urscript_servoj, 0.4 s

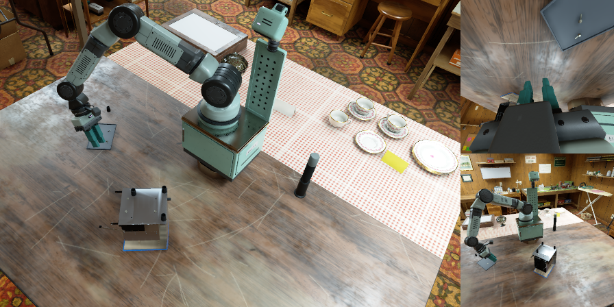R joints 72 59 23 92 -2 55 23, 306 -361 102, 4 48 -88, -97 -20 -15, 22. Camera 862 542 1198, -58 -33 -75, -59 80 10
servoj([1.2514, 1.0301, 0.4098, 1.5985, -0.0433, 0.9565, 0.4001])
rq_move(196)

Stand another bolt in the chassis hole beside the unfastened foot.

servoj([1.2235, 1.0516, 0.2686, 1.6063, -0.1677, 0.7982, 0.3932])
